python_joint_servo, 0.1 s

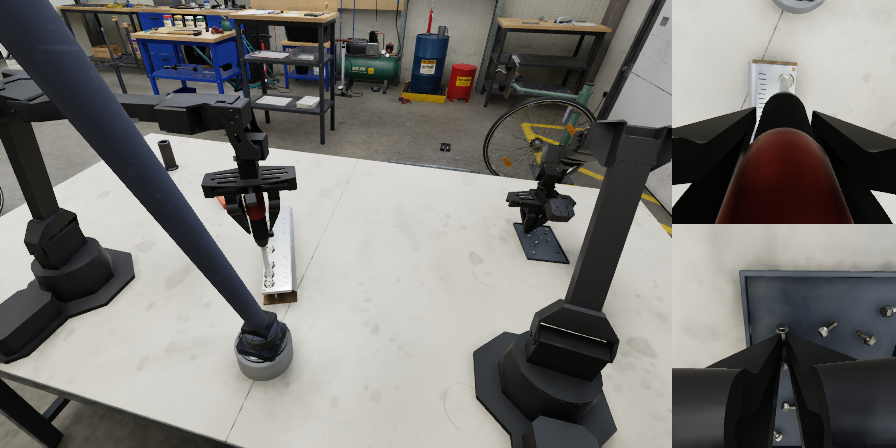R joints -7 28 91 0 63 165, 509 -524 15, -3 0 -100, 16 -99 0, 2. L joints 81 13 79 1 87 103, 128 46 195, -1 -3 -100, -39 92 -3, 34. Camera -310 -211 571, 77 20 -60, 26 -97 1
right.servo_j([-0.116, 0.495, 1.580, -0.008, 1.092, 2.871])
right.gripper.move(0.002)
left.servo_j([1.406, 0.220, 1.381, 0.013, 1.510, 1.805])
left.gripper.move(0.034)

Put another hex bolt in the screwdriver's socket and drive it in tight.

right.servo_j([-0.116, 0.495, 1.580, -0.008, 1.093, 2.871])
right.gripper.move(0.000)
left.servo_j([1.406, 0.220, 1.375, 0.013, 1.517, 1.805])
left.gripper.move(0.024)
